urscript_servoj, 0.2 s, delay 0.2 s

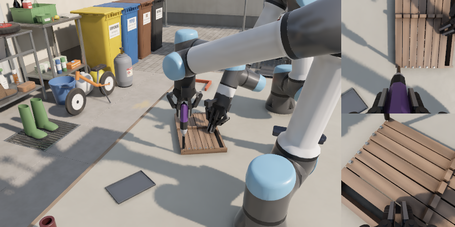R joints 35 12 142 178 80 -23, 323 -18 813, 22 38 -90, 87 -50 0, 9. L joints 21 -8 120 114 90 138, 393 148 956, 2 -1 -100, -89 -45 -2, 29. Camera 72 1046 1454, 34 -82 -47, -93 -38 -2
servoj([0.6138, 0.2023, 2.4844, 3.1109, 1.3886, -0.3951]) # right
rq_move(229) # right
servoj([0.3703, -0.1394, 2.1021, 1.9851, 1.5745, 2.4060]) # left
rq_move(170) # left

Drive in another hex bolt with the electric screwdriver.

servoj([0.6162, 0.2298, 2.4859, 3.1318, 1.3902, -0.3934]) # right
rq_move(227) # right
servoj([0.3714, -0.1305, 2.1163, 2.0083, 1.5761, 2.4071]) # left
rq_move(200) # left
